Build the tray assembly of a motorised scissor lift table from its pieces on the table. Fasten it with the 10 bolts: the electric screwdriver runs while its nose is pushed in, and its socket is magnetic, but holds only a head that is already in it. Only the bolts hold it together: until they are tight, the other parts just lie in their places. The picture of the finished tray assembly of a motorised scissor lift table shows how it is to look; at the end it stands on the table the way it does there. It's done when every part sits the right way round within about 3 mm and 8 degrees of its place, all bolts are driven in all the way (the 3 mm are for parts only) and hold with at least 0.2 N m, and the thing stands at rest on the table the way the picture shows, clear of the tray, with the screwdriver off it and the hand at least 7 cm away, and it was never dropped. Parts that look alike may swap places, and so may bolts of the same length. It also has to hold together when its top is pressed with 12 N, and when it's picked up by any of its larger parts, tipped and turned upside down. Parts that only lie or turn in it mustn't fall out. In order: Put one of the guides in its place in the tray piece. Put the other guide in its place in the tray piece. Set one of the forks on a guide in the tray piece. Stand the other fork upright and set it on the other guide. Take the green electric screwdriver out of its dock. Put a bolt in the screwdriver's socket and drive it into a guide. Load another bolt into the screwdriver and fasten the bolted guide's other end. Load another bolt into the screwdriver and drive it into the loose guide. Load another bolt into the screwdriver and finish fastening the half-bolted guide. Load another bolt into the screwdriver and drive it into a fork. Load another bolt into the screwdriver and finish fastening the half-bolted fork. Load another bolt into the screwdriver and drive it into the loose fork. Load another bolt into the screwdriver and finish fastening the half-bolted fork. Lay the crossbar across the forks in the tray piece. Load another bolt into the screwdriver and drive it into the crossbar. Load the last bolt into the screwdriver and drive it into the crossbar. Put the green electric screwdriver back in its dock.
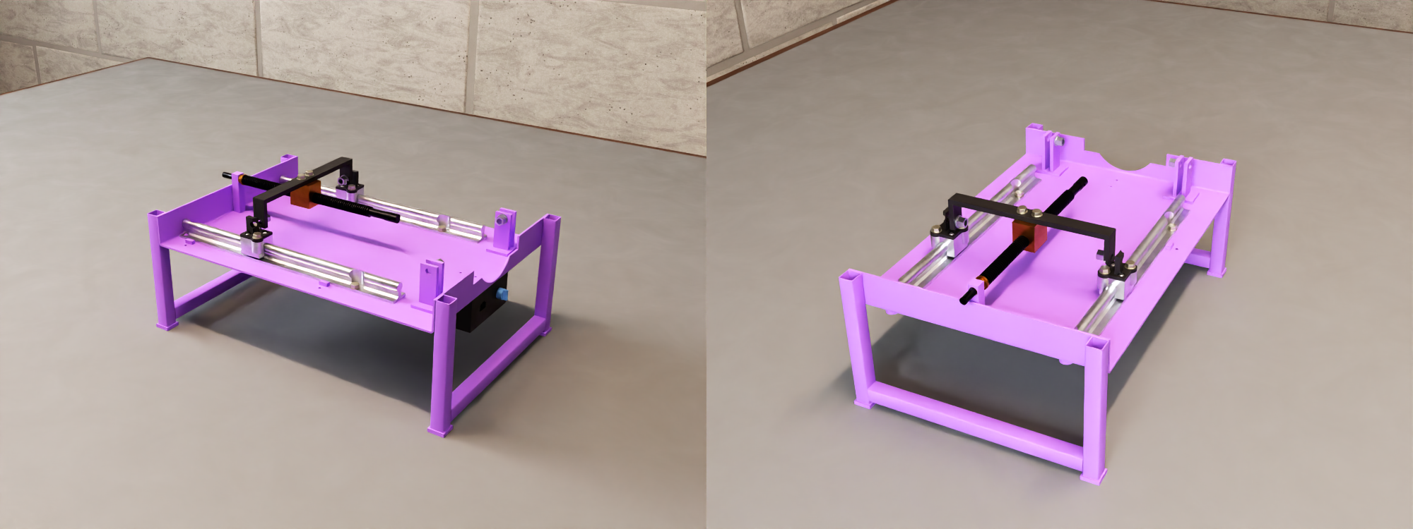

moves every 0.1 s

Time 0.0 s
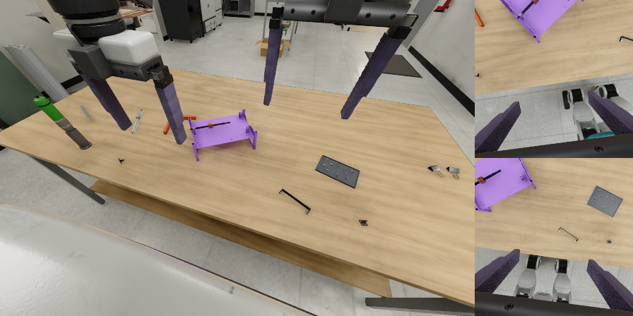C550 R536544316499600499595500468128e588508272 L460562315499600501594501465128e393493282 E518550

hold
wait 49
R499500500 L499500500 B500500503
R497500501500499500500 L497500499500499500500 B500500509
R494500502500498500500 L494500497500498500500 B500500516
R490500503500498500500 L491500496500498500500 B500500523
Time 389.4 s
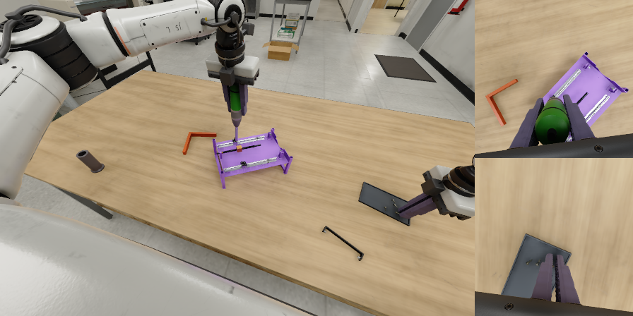C550 R640633300499600501465500406007e633550227 L506583368508598520590502457037e434524320 E518550

R500506500 L500506500
R500504500
R500502501
hold
hold
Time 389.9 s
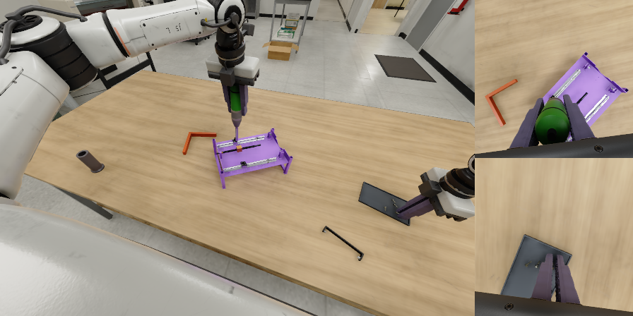C550 R639635300499600501465500406007e632551227 L506584368508598520590502457037e434524320 E518550

R500501501500500500493
hold
hold
hold
hold
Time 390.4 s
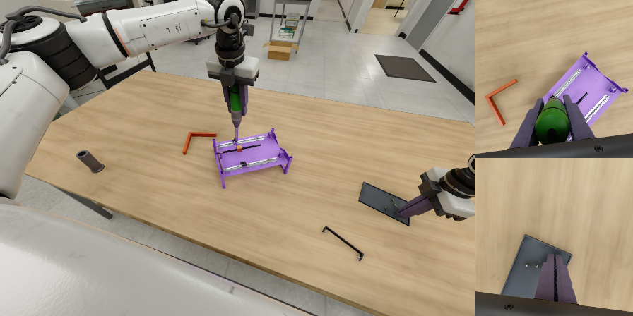C550 R639635300499600501465500406002e632551227 L506584368508598520590501457037e434524320 E518550

L500505501
hold
L499505500
L499505500
hold
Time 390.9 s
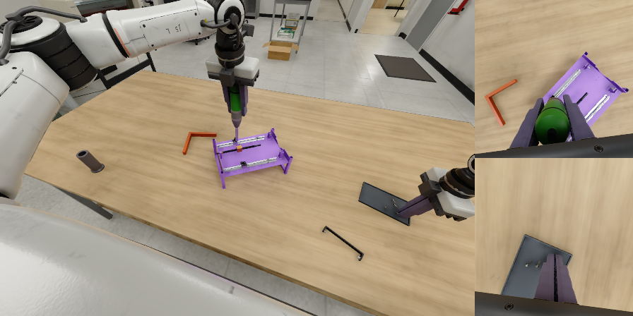C550 R639635300499600501465500406002e632551227 L506584368508598520590501457037e433524320 E518550

L500505501
hold
hold
L499505501
L499506500
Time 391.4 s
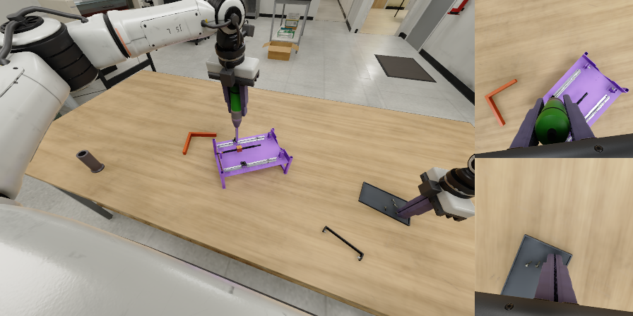C550 R639635300499600501465500406002e632551227 L506584368508598520590501457037e434524320 E518550

hold
hold
hold
hold
hold
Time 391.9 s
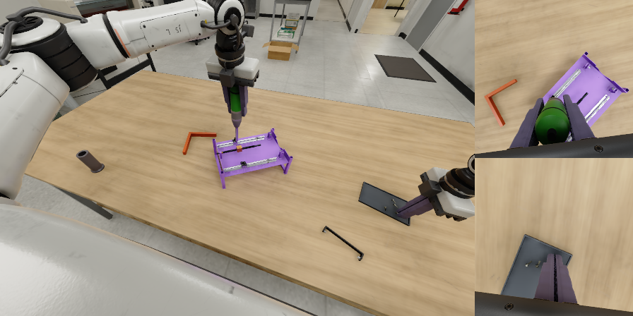C550 R639635300499600501465500406002e632551227 L506584368508598520590501457037e433524320 E518550

hold
hold
hold
hold
L499505501
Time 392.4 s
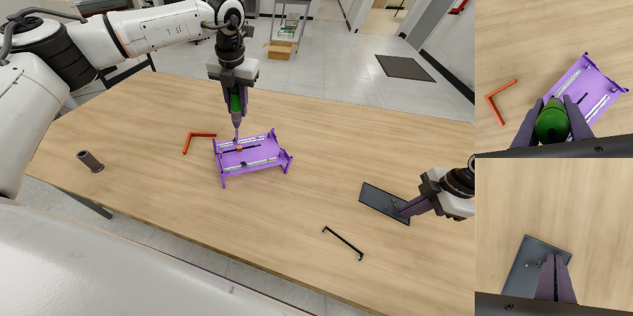C550 R639635300499600501465500406002e632551227 L506584368508598520590501457037e433524320 E518550

hold
hold
hold
hold
hold
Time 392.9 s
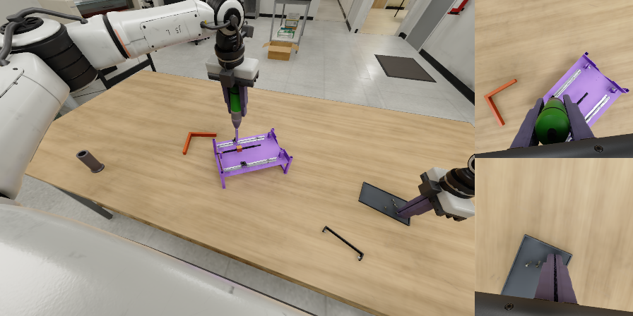C550 R639635300499600501465500406002e632551227 L506584368508598520591501458037e433524320 E518550

hold
hold
hold
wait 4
L499501500
L499498500
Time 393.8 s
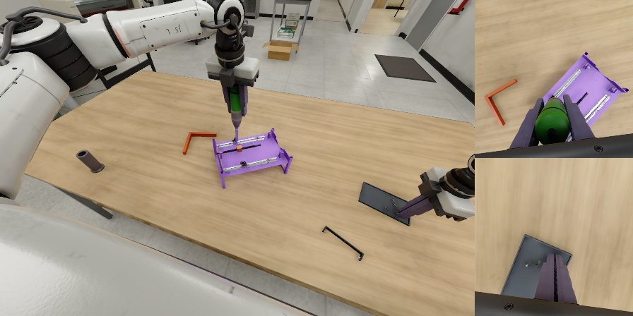C550 R639635300499600501465500406002e632551227 L506584368508598520590501457037e433524320 E518550

L500498501
L500498501
hold
hold
L500501500
L500503500
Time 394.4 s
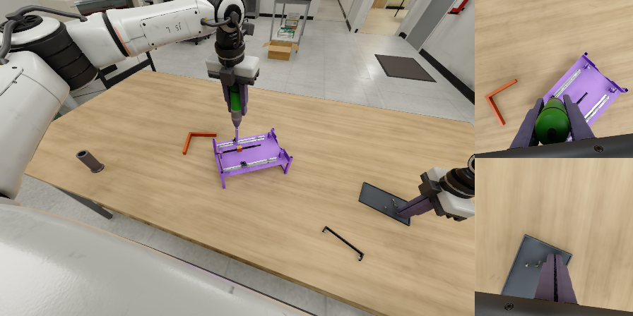C550 R639635300499600501465500406002e632551227 L506584368508598520590501457037e434524320 E518550

L500505500
L499506500
hold
hold
hold
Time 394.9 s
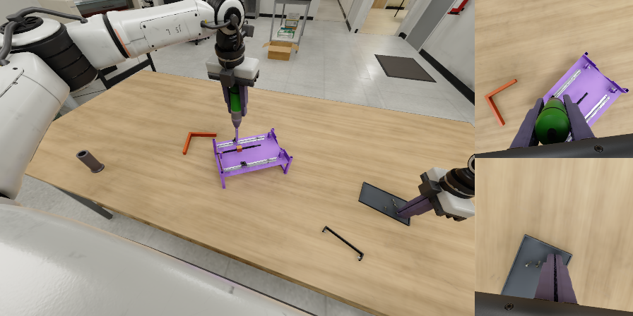C550 R639635300499600501465500406002e632551227 L506584368508598520590501457037e433524320 E518550

hold
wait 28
R500498500
R499494500
R496488501501499501500
R490482501503497504500
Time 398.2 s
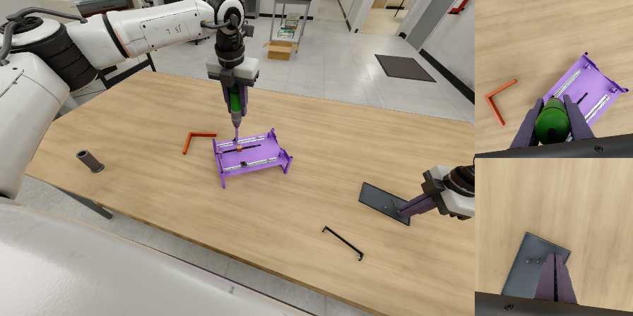C550 R638631300497600502466501406002e633550226 L506584368508598520590501457037e433524320 E518550

R481476502505495507500e505489487
R473470503507493510500
R465470505509492512500
R460474506511491514500
R456480506511492515500
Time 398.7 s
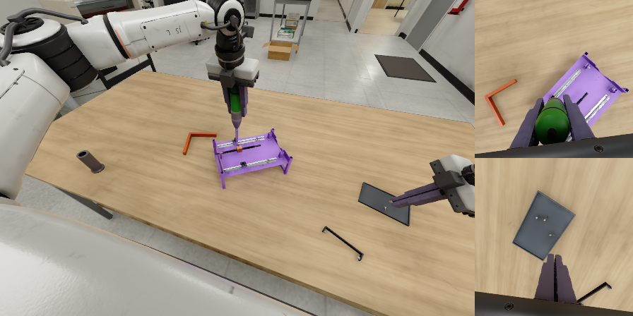C550 R620616302476596517479512403002e635546217 L506585368508598520590501457037e433524320 E518550

R454487506511494515500
R452492507511496515500
R450495507511497515500
R450497507510499515500 L500503500
R450497507509500516500e500505493 L499501500500498501500
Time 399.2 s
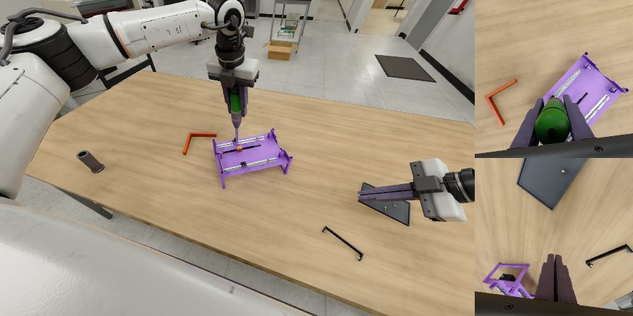C550 R593612306450580533479526406002e636549210 L506584368508598520591502458037e433524320 E518550

R451497507508502517500 L499496500500497500500
R451496507507503518500 L499489501499496500500
R450496506506504519500 L500479499500496500500
R450495506506505519500 L502468496500496501500
R450496505504506519500 L505469490500495501500
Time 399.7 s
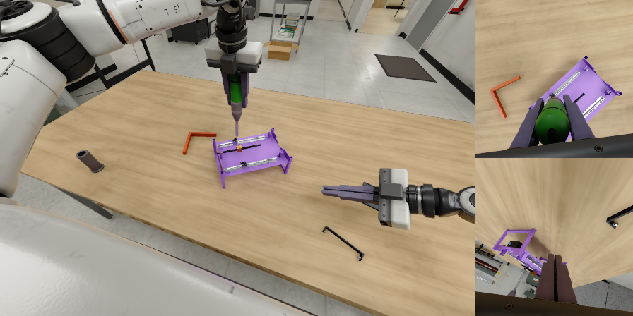C550 R566609310430554546463527411002e635555209 L506574367506598520594502465037e435520319 E518550

R450499505502506520500 L508474485500492500500
R452503506500506522500 L512483477500488500500
R454506505499505523500e485536507 L516494467500484500500
R458509506498505521500 L519501462500480500500
R462510507497505517500 L520503459500477500500
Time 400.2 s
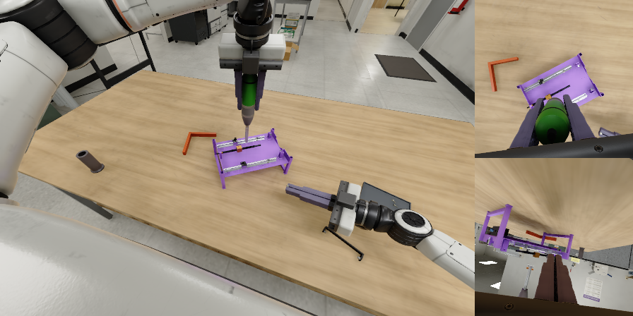C550 R543612313419526553448509415002e628572212 L513570353501598522599502489037e440515319 E518550

R468509508498503512500e478535505 L520503459500475500500
R476507508499502507500 L520504459500474500500
R484505507499501503500 L520505460499475500500
R490503505 L520506460499476500500
R495502503500500500500 L517509464500478500500e524495496
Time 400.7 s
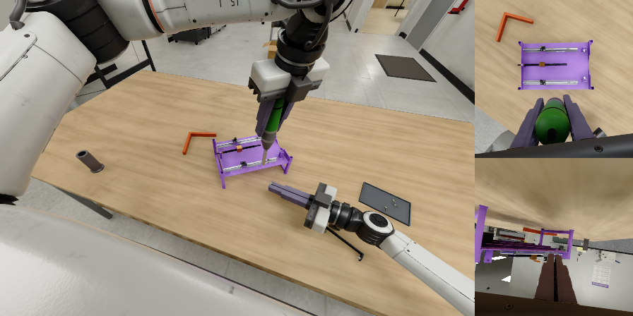C550 R531616317418517555444500417002e620584216 L525573329489598519592502540037e455512317 E518550

L513512473500483500500
L509514482499488499500
R500500500 L505515490499493499500
L502511496
L500506498
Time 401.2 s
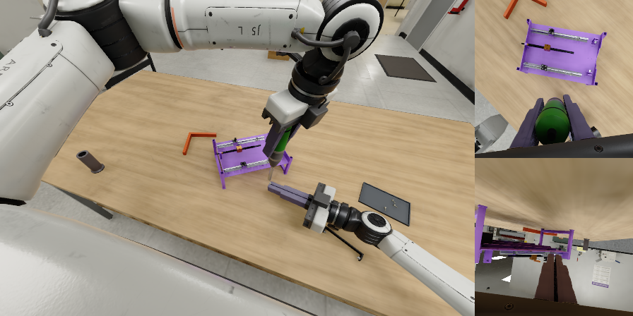C550 R531616317418517555444500417002e619584216 L528581322487598517584502554037e461514317 E518550

L499503499500500500500
hold
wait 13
L500499499
L501500498
L502500497
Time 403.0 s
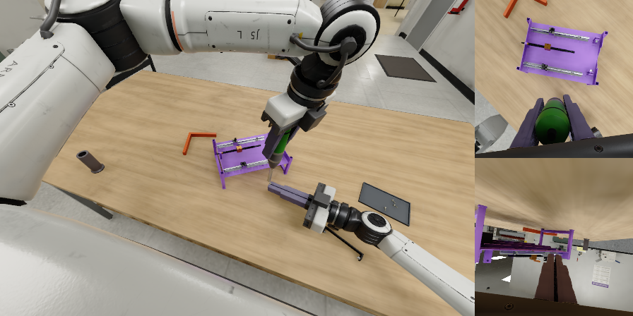C550 R531616317418517555444500417002e619584216 L528582321487598517584502554037e461514317 E518550

L503500496
L503500496
R500499500 L502501498
L500502499
hold
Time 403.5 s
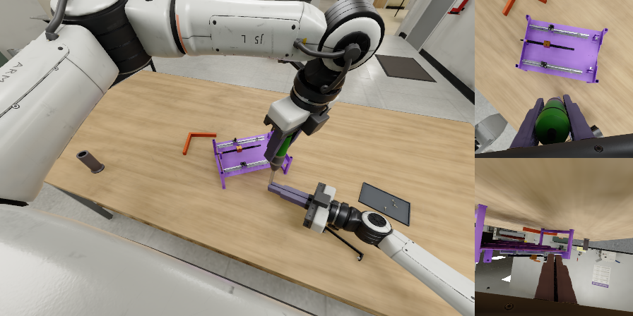C550 R531616317418517555444500417002e619584216 L529583320487598517584502554037e462515317 E518550

L500500500500502500500
L500500501499507500500
L501500501500514500500
R500499500 L502500501500521500500
L502500501500525500500
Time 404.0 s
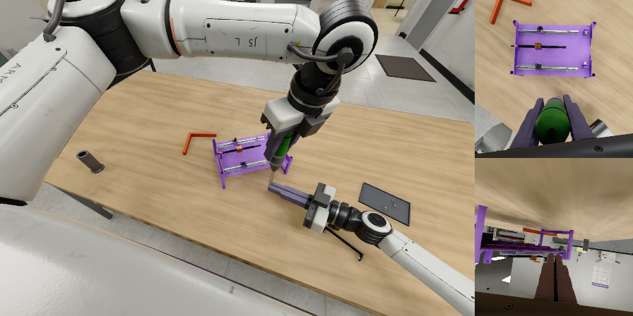C550 R531616317418518555444500417002e619584216 L530583320490598519592502540037e460515317 E518550

L503500500500527500500
L503499500500527501500
L502500500500526501500
L502500500500526500500
L502499499500526500500
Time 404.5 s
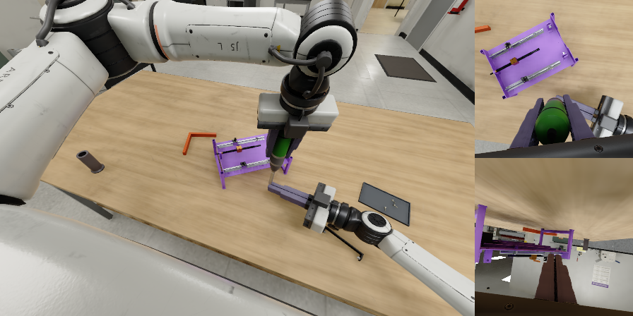C550 R531616317418517555444500417001e619584216 L531584320501598521599502485037e455517319 E518550

L502498499500526500500
L503498498500527500500
L502499499500527501500
L502499498500526501500
L501499499500523500500
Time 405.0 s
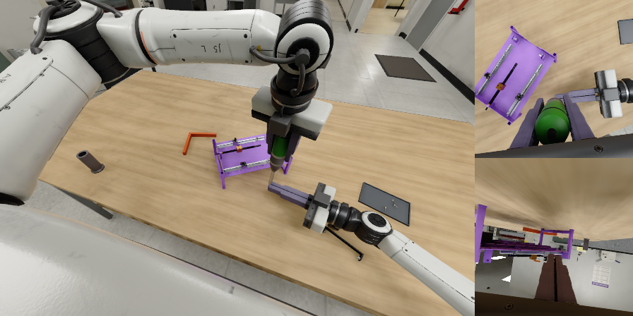C550 R530616317418517555444500417001e619584216 L533584320512598518579502438037e450520320 E518550

L501498499500519500500
L501498499500512501500
L500498499500505501500
hold
hold
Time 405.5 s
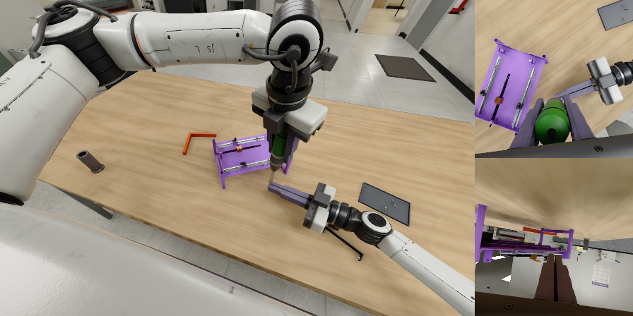C550 R530616317418517555444500417002e619584216 L533584319515598516565502424037e448522320 E518550

hold
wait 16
R500501500500500500515
R500501500500500500514
hold
hold
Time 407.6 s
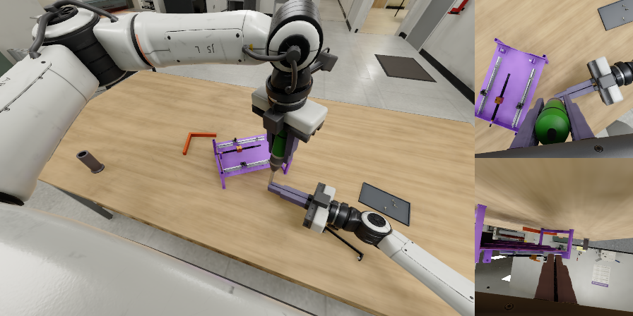C550 R530616317418517555444500417005e619584216 L533584319515598516565502424037e448522320 E518550

hold
hold
R501499499
R503498497 L500496500
R507496495 L500492500
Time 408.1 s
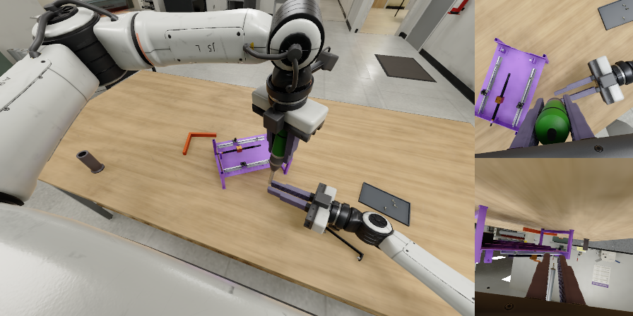C550 R531616316418517555444500417016e619584215 L533583319515598516565502424037e448521320 E518550

R516496493498500498500 L498487502500499500500
R525497492496501496500 L494483505500497500500
R533498493493501493500 L487479511500494500500e488488497
R540501494490501491500 L481478516500491500500
R546504495488501489500 L474481523500487500500
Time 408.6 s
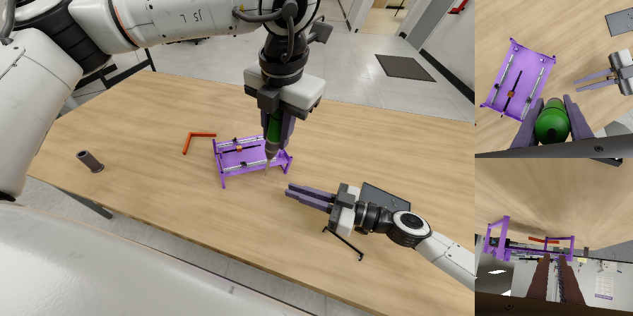C550 R546614313422531554442497418016e629570212 L528574324513598517572502430037e444516319 E518550

R550507496486501487500 L470485527500484500500
R553508498485502486500 L469489529501484500500
R554508498485503485492 L471493528501485500500
R553507496485503485500 L477502522500488500500
R552506495485503485500 L483510515500491500500
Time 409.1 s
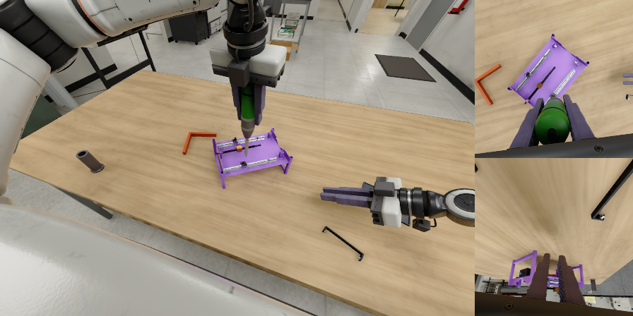C550 R575618311436563544437490423016e635554212 L512570339509598520588502453037e432516318 E518550

R552505496485504485500 L491517508
R552505496486504485500 L496519503500498501500
R553505496487504485500 L499516500
R553506496486504484500e500489515 L501510500500500500500
R553506495486505484500 L501504500e499500500
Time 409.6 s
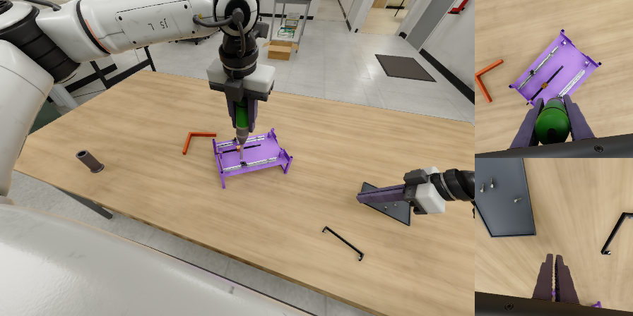C550 R604621308461588527428489431006e635547217 L510578341507598521590502457037e430520319 E518550

R553504495487505484500 L500501500
R553504495488505484500
R551505496488504484500
R546507496489504485500
R538509496491503487500
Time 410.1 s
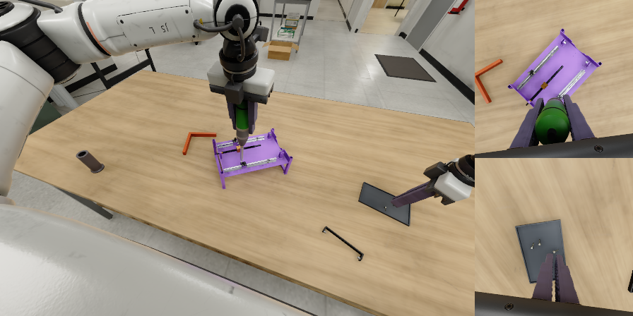C550 R633624305490599507420496440006e633544227 L510580341507598520590502457037e430520318 E518550

R527510498494502491500
R517511499497501494500
R508510499
R502507500500500499500
hold
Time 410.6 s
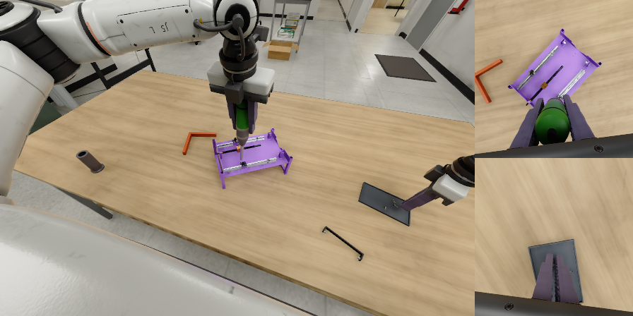C550 R641629305499600501418500442006e632546232 L510580341507598520590502457037e430520319 E518550

R499501500
hold
hold
hold
hold
R500500500
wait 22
R500500500
R500501500500497500500 L500499499
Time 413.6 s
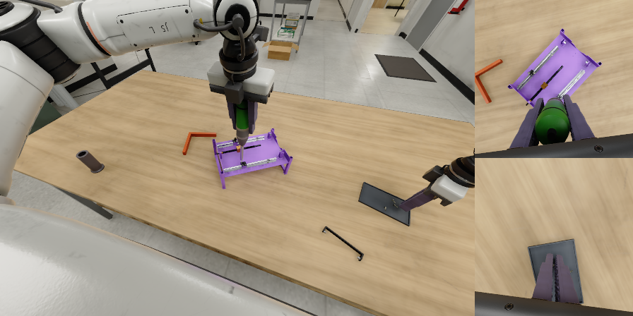C550 R641629305499600501419500442006e632546231 L510580341507598520590502457037e430520319 E518550

R500503501500494500500
R500506502500489500500 L500500500
R501508502500486500500 L500501500
R501508501500488500500 L500502500
R500507501500492500500 L500502500
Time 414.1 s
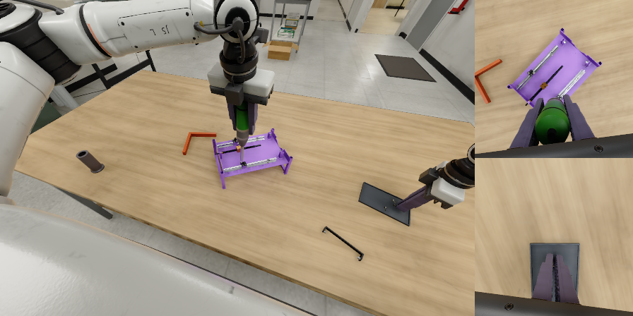C550 R641633305499600501431500427006e631548233 L510581341507598520590502457037e430521319 E518550

R500506501500496500500 L499502500
R500505500 L499502500
R500503499 L500502500
R500502499500500499495 L500501500
L500500500
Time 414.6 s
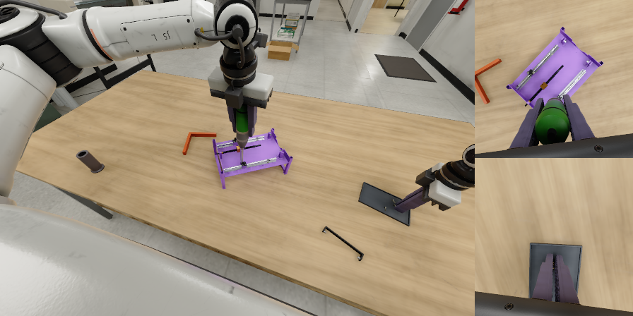C550 R641635306499600501434500425006e631549234 L510583341507598520590502457037e430522319 E518550

hold
hold
L499500500
hold
L500500499
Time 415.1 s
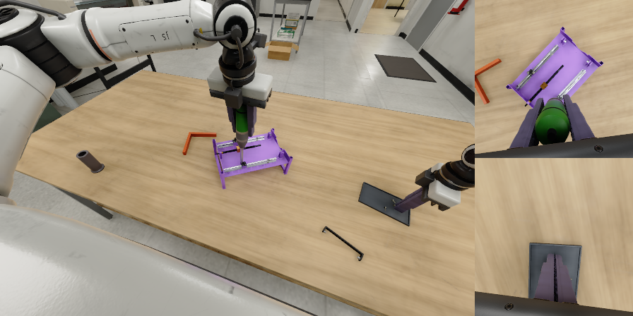C550 R641635306499600501434500425002e631549234 L510583341508598520590502457037e429522319 E518550

hold
hold
L501500499
hold
L501500500
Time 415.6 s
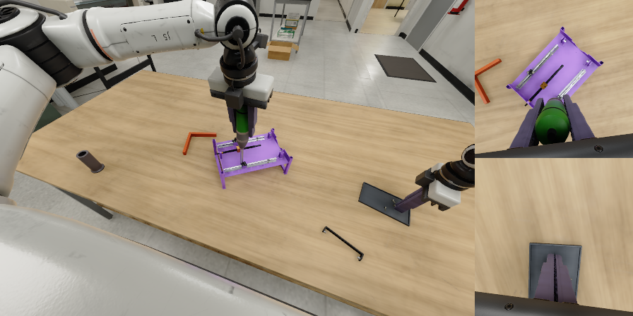C550 R641635306500600501434500425002e631549234 L510583341507598521590503457037e430522319 E518550

hold
L501501501
hold
L499500500
hold
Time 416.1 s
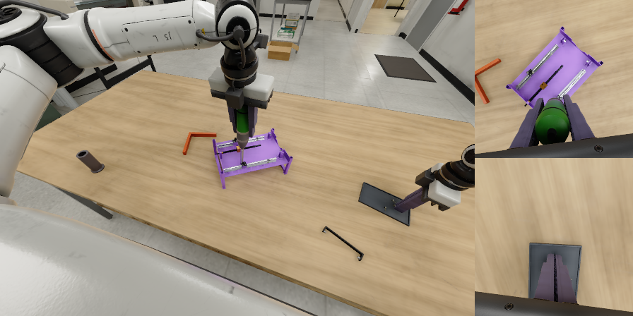C550 R641635306499600501434500425002e631549234 L510583341507598520590502457037e430522319 E518550

hold
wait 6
R500500500
R500497500500500500500 L500501500
R498491500501499501500 L500503500
R492483501503497503500 L500505500
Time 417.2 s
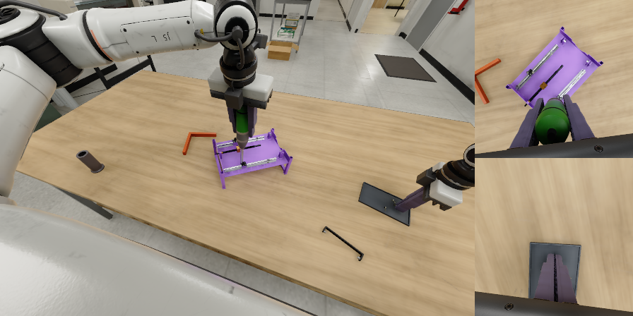C550 R641633306499600502435501424002e631548233 L510583341507598520590502457037e430522319 E518550

R485477502504494505500 L500506500
R477473503506491508500 L500506500
R468471503509488511500e507490481
R462473503511487513500
R457477503512487514500 L500505501
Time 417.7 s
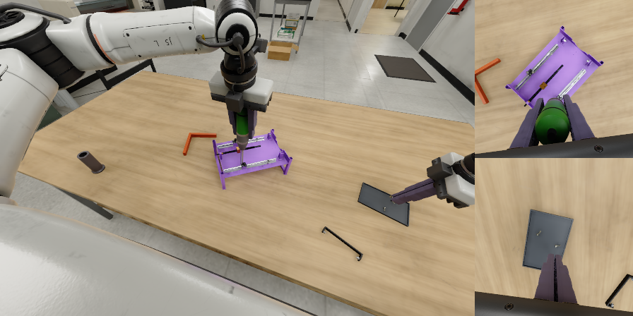C550 R629621307485598513447503415002e634545223 L510585341507598520590502457037e430523319 E518550

R453484503512489515500
R451489504512491514500 L499505500
R450494504512492514500 L499505500
R449497504512494514500
R449497504512496515500 L500506500
